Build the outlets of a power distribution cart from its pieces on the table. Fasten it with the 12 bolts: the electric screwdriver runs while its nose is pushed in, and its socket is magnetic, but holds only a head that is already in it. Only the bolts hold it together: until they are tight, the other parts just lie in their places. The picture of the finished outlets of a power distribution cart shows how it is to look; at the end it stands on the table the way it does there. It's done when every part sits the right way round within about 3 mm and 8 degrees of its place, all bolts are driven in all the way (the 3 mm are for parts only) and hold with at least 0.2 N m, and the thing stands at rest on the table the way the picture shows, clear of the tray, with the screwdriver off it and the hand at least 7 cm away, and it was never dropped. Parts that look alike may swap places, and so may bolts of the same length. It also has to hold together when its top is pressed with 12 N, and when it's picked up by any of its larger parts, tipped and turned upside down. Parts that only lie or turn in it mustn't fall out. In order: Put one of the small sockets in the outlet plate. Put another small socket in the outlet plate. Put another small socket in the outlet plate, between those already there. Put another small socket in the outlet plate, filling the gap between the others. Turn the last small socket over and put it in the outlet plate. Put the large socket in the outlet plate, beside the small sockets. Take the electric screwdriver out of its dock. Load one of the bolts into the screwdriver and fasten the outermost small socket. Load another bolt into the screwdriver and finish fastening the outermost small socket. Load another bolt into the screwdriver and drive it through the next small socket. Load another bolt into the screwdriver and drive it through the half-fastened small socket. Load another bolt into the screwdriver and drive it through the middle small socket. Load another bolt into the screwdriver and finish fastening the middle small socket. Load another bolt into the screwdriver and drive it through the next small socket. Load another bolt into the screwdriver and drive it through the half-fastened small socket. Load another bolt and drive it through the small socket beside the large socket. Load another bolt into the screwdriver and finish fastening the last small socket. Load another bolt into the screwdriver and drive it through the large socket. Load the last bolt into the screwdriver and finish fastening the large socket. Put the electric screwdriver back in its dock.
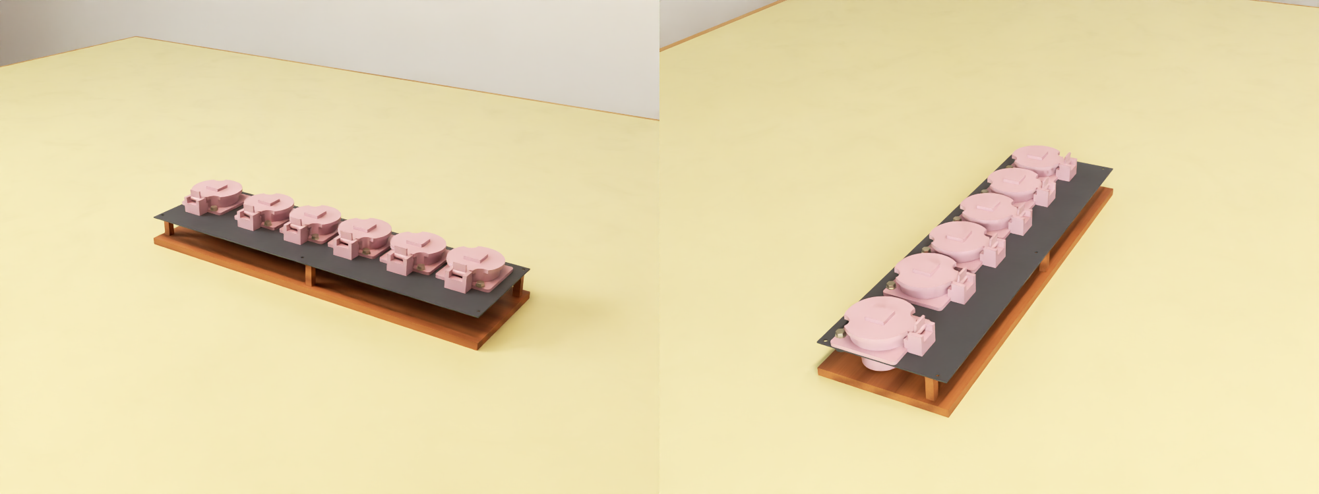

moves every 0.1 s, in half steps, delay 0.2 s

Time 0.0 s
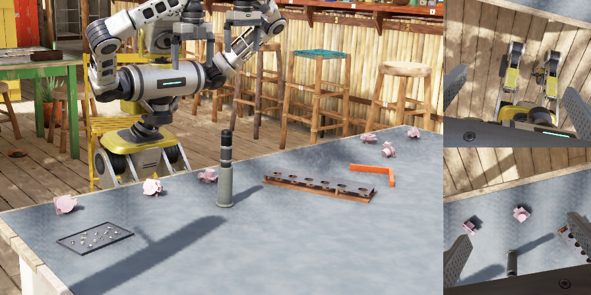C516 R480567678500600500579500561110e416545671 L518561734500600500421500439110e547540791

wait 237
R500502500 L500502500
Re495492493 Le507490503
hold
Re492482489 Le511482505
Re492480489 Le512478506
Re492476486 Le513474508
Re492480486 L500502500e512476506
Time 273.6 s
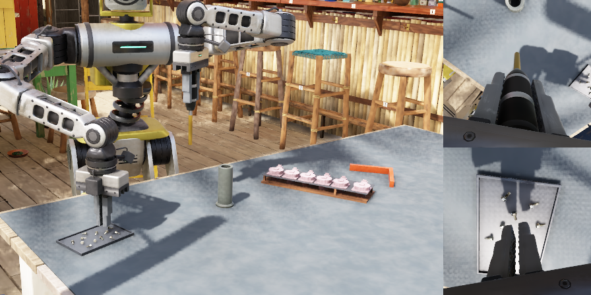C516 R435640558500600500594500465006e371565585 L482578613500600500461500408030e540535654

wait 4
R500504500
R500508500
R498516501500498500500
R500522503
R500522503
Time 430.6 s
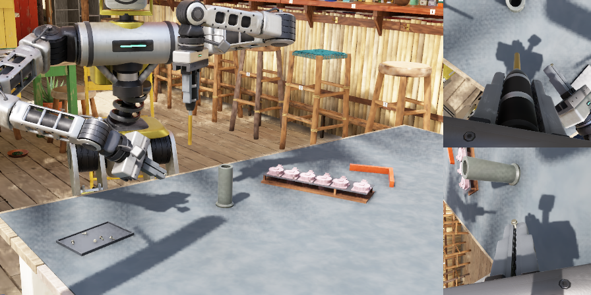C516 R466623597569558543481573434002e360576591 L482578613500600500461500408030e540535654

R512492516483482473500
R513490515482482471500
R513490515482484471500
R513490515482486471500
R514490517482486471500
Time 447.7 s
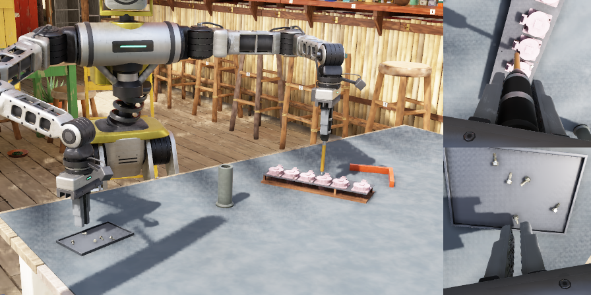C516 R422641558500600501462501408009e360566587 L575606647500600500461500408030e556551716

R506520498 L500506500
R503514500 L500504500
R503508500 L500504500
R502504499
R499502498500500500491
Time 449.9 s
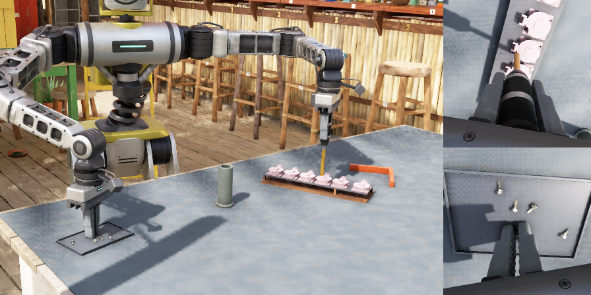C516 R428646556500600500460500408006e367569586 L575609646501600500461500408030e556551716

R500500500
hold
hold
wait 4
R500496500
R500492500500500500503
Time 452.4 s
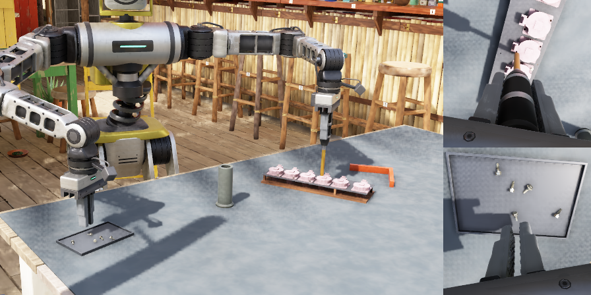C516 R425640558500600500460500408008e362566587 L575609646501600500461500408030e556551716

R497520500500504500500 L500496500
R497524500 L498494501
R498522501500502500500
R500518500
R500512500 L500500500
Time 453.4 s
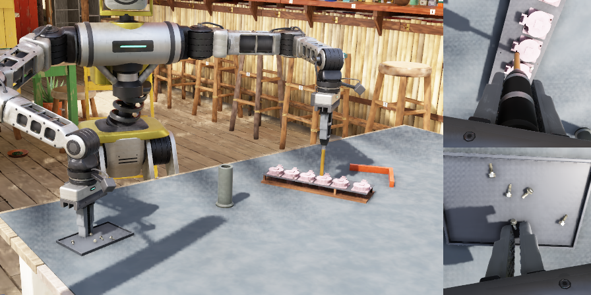C516 R424647558500600500458500409007e363569587 L575609646500600500461500408030e556551716

hold
L500498500
hold
L501500502
L500500500
L497500500
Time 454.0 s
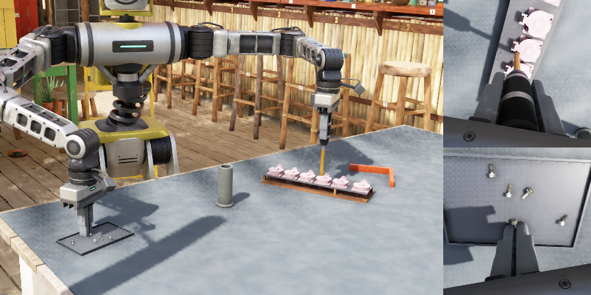C516 R424647558500600500458500409002e363569587 L575609647500600500461500408030e556551716

L499500498
L502500499
L501498502
L500498503
L500498500
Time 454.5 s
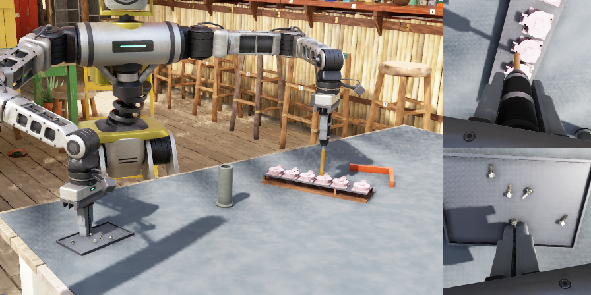C516 R424647558500600500458500409002e363569587 L575609646500600500461500408030e556551716

L500500497
L502500499
L501498502
hold
L499498498
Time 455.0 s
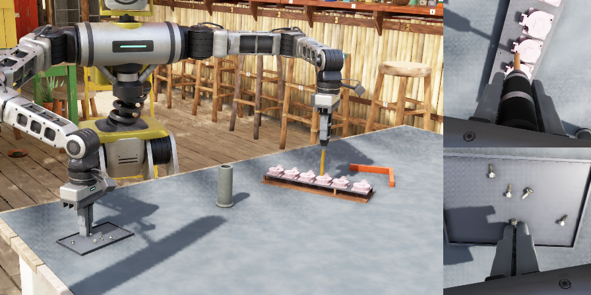C516 R424647558500600500458500409002e363569587 L575609647500600500461500408030e556551716

L499500498
L500502500
hold
hold
hold
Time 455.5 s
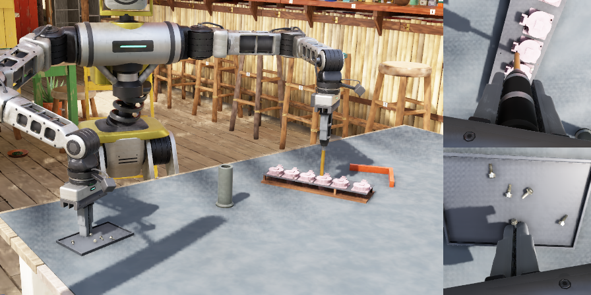C516 R424647558500600500458500409002e363569587 L575610647500600500461500408030e556551716

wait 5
L502500499
hold
L498500501
hold
L497500500
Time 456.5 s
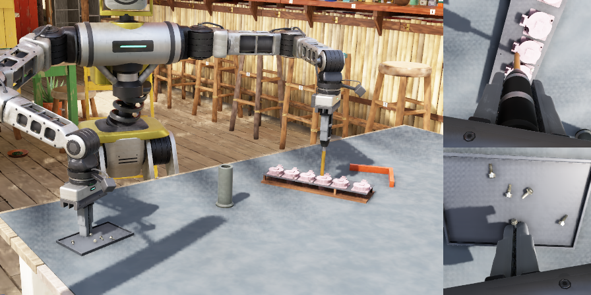C516 R424647558500600500458500409002e363569587 L576610647500600500461500408030e556551716

hold
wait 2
L500500500
L500504500
L501508502
L501510502
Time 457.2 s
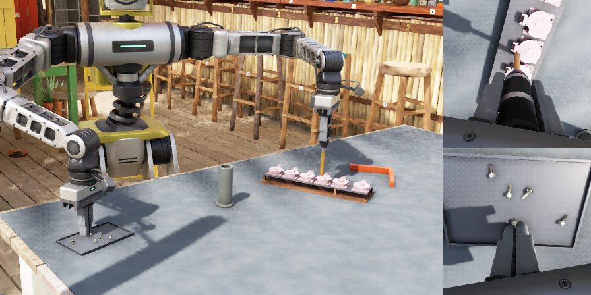C516 R424647558500600500458500409002e363569587 L575610647501600500461500408030e556551716

R500502500500500500500 L501514502
hold
L500510500
hold
hold
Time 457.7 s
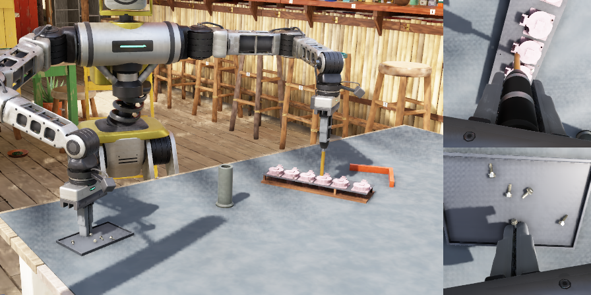C516 R424647558500600500458500409002e363569587 L575611647500600500461500408030e556551716

hold
hold
hold
hold
hold
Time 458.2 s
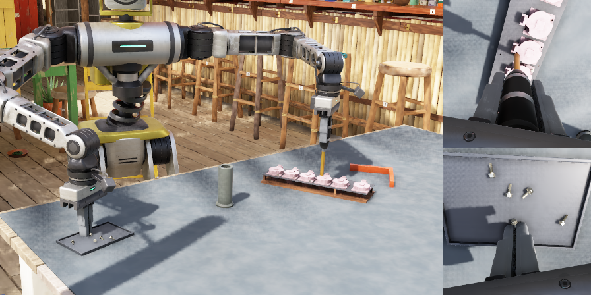C516 R424647558500600500458500409002e363569587 L575611647500600500461500408030e556552716

L500510500
hold
hold
hold
hold
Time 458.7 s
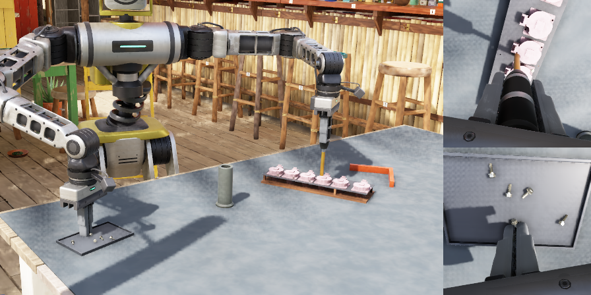C516 R424647558500600500458500409002e363569587 L575612647501600500461500408030e556552716

hold
hold
hold
hold
hold
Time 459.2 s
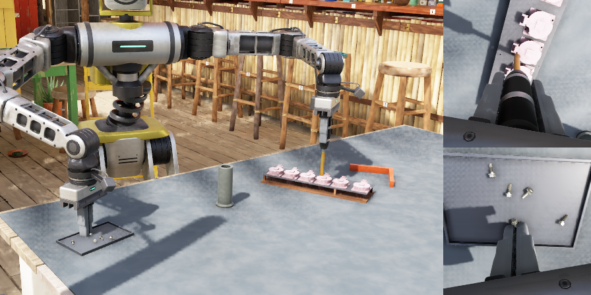C516 R424647558500600500458500409002e363569587 L575612647501600500461500408030e556552716

hold
L500510500
hold
hold
hold
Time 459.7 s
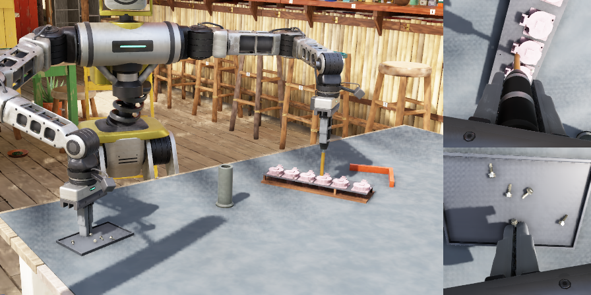C516 R424647558500600500458500409002e363569587 L575612647501600500461500408030e556552716

hold
hold
hold
hold
hold
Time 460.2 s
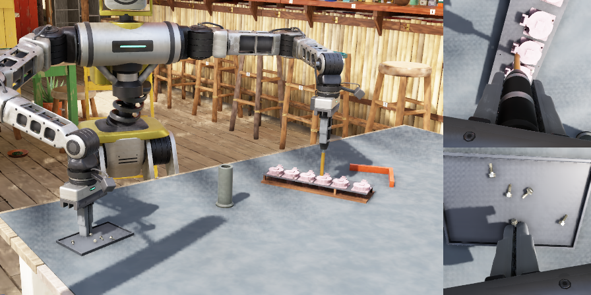C516 R424647558500600500458500409002e363569587 L575612647500600500461500408030e556552716

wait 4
L501506502
L501504502
L500502500
L500502500
L500502500
hold
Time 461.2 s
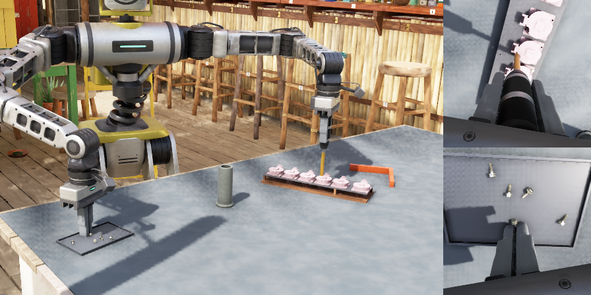C516 R424647558500600500458500409002e363569587 L575611647500600500461500408030e556552716

hold
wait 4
R500500500 L498504501499500498500
R500496500 L497504502498500497500
R502484499 L492504506494500492500
R504472499500498497500 L484506512488500484500
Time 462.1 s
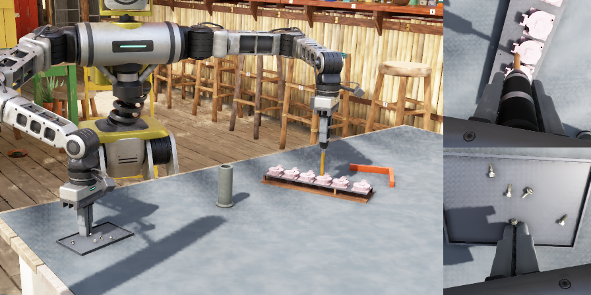C516 R424647558500600500458500409002e363569587 L575611647501600499461500408030e556552716

R510464507503496493500 L477508516484500477500
R520464518507490490500e490482497 L477508519479500473500
R530470528511486485500 L475510520479500471500
R535474536514482478500 L475510520480500472500
R541478540513480474500 L479504515484500477500
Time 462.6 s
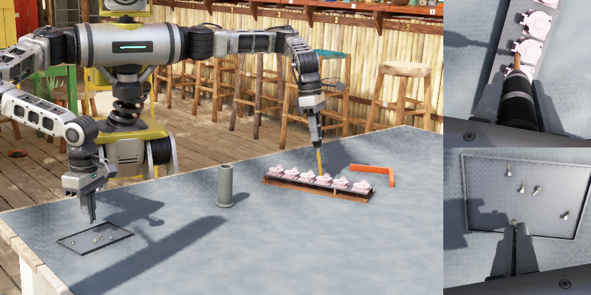C516 R427639560506600504463505407002e361566587 L570612651520597486461494408030e552551728

R542484541512478472500 L485496510490500485500
R543484543512478469500 L491482504497500495500
R541482544512478469500 L495464496503500505500
R540484543511480470500 L485452486508500511500
R542486541508480470500 L470448475510500515500
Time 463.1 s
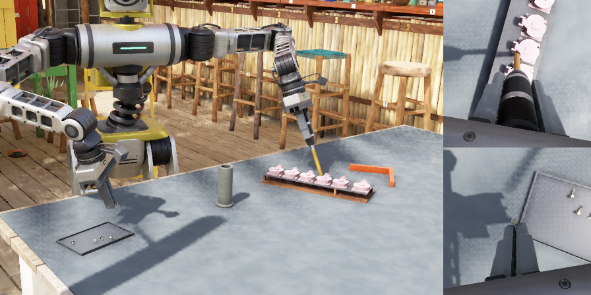C516 R439633571529594518485523404002e357567588 L565610654533591476460491409030e547550738

R542484541507480468500 L447454467509500513500
R540482543508482467500 L428460461508500511500
R540482543507482465500 L413466457507500510500e528496429
R540482543506484467500 L406468454506500508500
R540482543503484466500 L404472455506500508500e522490411
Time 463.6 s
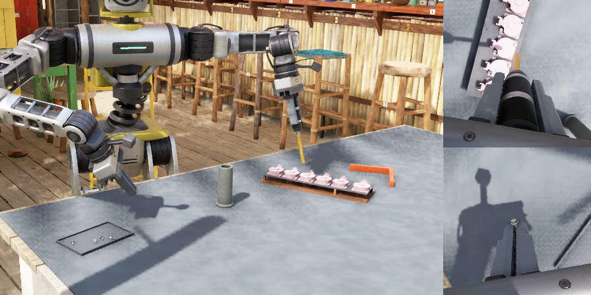C516 R450629583550580532511531405002e356573590 L552598646522596484461494408030e553551727

R537482542503484466500 L407472456506500508500
R536478541505486465500 L407470456504500509500e510482400
R539480541503486463500e503542510 L407468456505500511500
R542478541501488463500 L406468454507500510500e494476394
R540480543502488464500 L403470453507500510500
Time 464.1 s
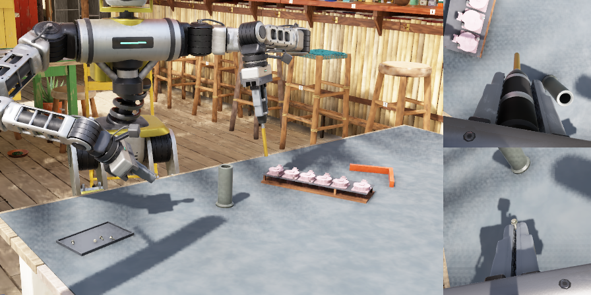C516 R461623594568560543534526410002e356578594 L527590634515598490461496408030e558548702

R538474539501490463500 L404466451506500508500
R536476541499490464500 L404470451504502509500
R536478541499492464500 L405470452504500509500
R539480541500494466500 L407468456504500509500
R538486537500496473500 L417474463506500508500e453476428
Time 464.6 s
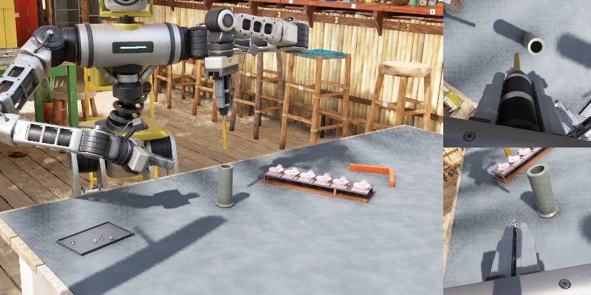C516 R471617605579535550550511414002e359590598 L500582621506600496461498408030e552542672

R534492530499498481500 L435484470505500507500
R525498521499498488500 L456494480
R516502513 L477500492500500503500
R509502506 L492502499
R504502502
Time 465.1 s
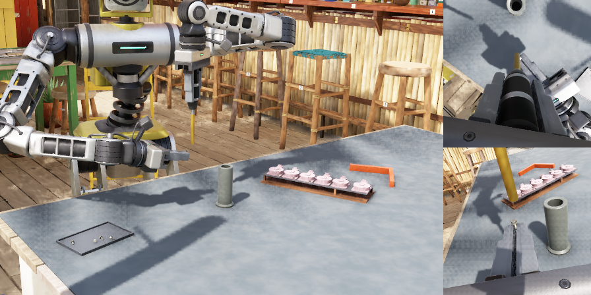C516 R480615613583519553554500416002e365599603 L482578613501600500461500408030e540537654

hold
hold
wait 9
L500502500
L498504501
L497510502
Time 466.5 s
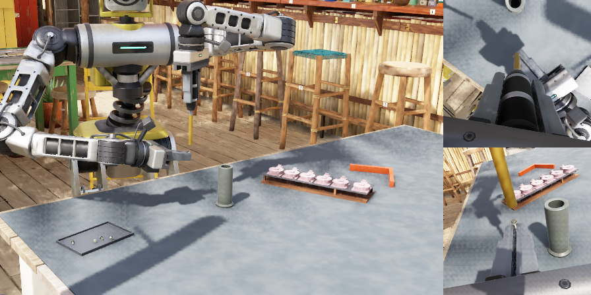C516 R481615613583520553554500416002e366600603 L482578613501600499461500408030e540537653

L497514502
L498514501
R500498500 L498510501
L497506500500504500500
L499504498500514500500
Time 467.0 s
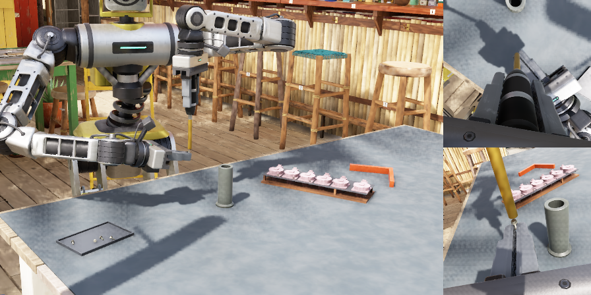C516 R481615613583520553554500416002e366600603 L481581613501600499461500408030e540539653

L500502500500542500500
R500498500500500497500 L500502500500570500500
L500502500500586500500
L498502501500594500500
L498502501502598499500e500506497
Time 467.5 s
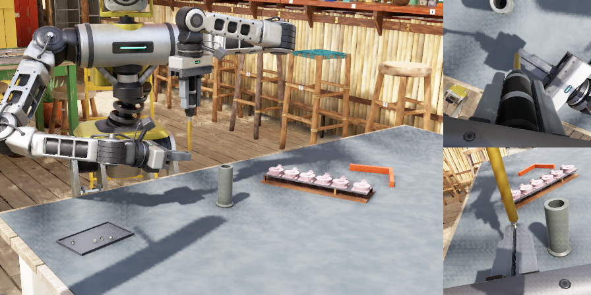C516 R481615613583519553554500416001e366600603 L481582613500600499430500429030e540541653

L498502501502594499500
L497502500500580500500e500494500
L498504501500558500500e501484504
L500502500501500502500
L500502500501442502500
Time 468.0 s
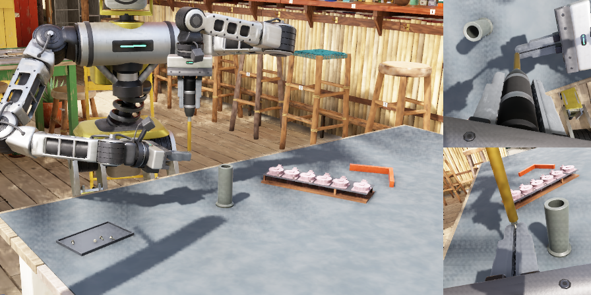C516 R481615613583519553554500416001e366599603 L481582613500600499400500502030e540542652

L500502500500412500500
R500498500 L501502502502404499500e500486503
L501502502502402499500
L501502502500404500500
L501502502500416500500
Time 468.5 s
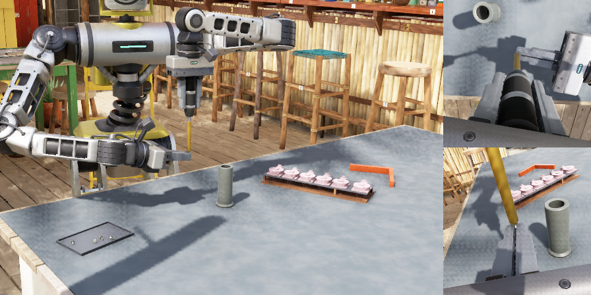C516 R481615614583519553554500416001e366600603 L481582613500600499416500446030e540539653

L501502502500432500500
L500502500500460500500
L500504500500484500500
hold
hold
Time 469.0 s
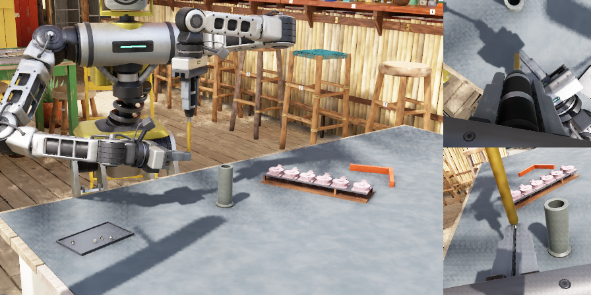C516 R481615613583519553554500416001e366600603 L481583613500600499461499408030e540537654

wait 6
L500502500
L501498502
L501494502
L502490499
L503484498
L502480496e497484502
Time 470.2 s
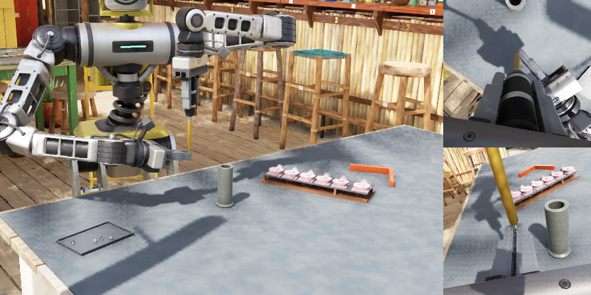C516 R481615614583519553554500416002e366600603 L481582614500600499462499408030e541537654

L503482498
L504488499
L504492499
L502496499
hold
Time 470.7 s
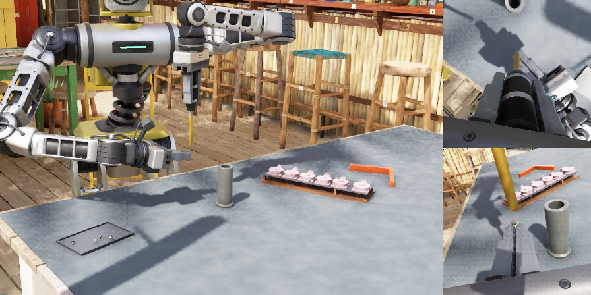C516 R481615613583519553554500416002e366600603 L482578613500600499461499408030e540534655

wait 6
L500498500
hold
hold
hold
L500500500
L498502501
L496506501
L492512503
L492514503
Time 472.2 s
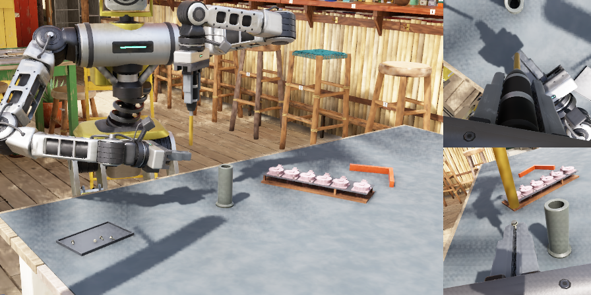C516 R481615613583519553554500416002e366600603 L482578613500600499461499408030e540534655

L497512502
L498510501500502500500
L500508500500504500500
L500504500500518500500
L500502500500548500500
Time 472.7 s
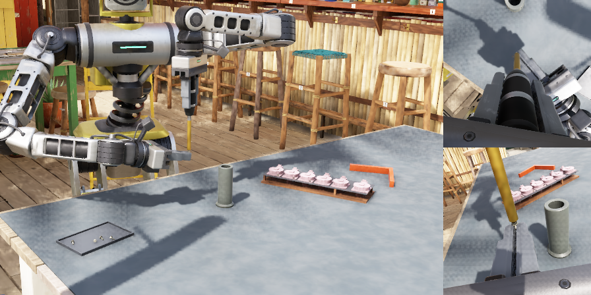C516 R481615613583519553554500416002e366600603 L481582613501600499461499408030e540536654

L500502500500576500500
L500502500500590500500
L500500500502596499500e500508497
L500500500502598499500
L500500500500592500500
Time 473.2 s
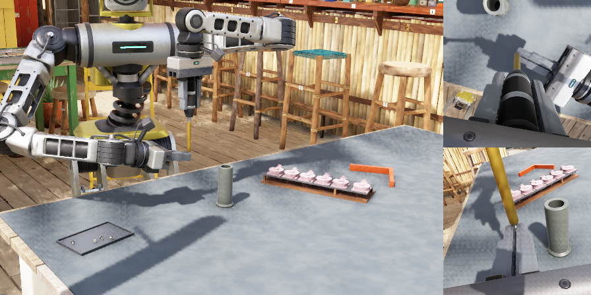C516 R481615613583519553554500416001e366600603 L481583613500600499421499438030e540539653

L500500500500578500500
L500498500500544500500
L498500501502482499500
L498500501502432499500
L501500502500410500500e501484504
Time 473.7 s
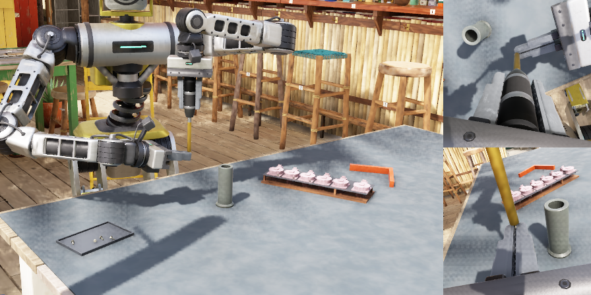C516 R481615613583519553554500416001e366600603 L481583613499600499400500506030e540541653

L501500502500404500500
L501498502500402500500
L500498500500408500500
L500498500500420500500
L500500500501440502500
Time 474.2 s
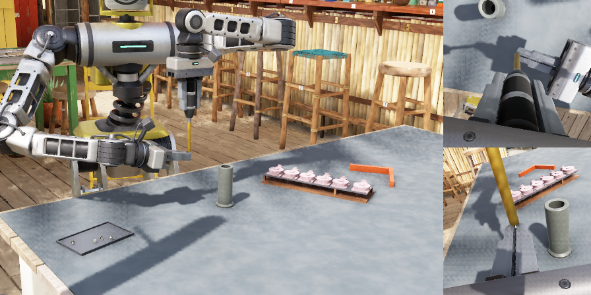C516 R481615614583519553554500416002e366600603 L481583613501600499425500434030e540538653

L500500500501468502500
L500500500500490500500
hold
hold
hold
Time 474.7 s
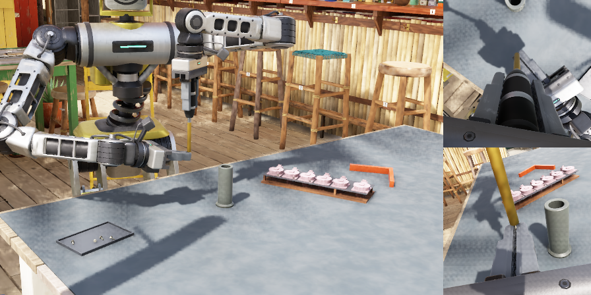C516 R481615613583519553554500416002e366600603 L481583613501600500461500408030e540537653

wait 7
R500500500500500500514
R500500500500500500510
hold
hold
hold
